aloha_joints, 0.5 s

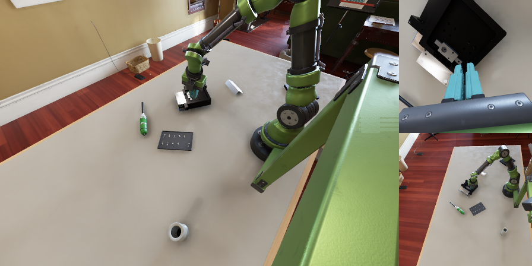R joints 13 23 27 113 -43 48 -86, 413 35 90, 19 -13 -97, -94 -30 -14, 9. Camera 28 444 537, 38 -45 -81, -76 -65 0
[0.224, 0.394, 0.463, 1.976, -0.745, 0.838, -1.503, 0.09]

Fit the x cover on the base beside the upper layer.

[0.314, 0.355, 0.403, 2.013, -0.618, 0.802, -1.336, 0.63]
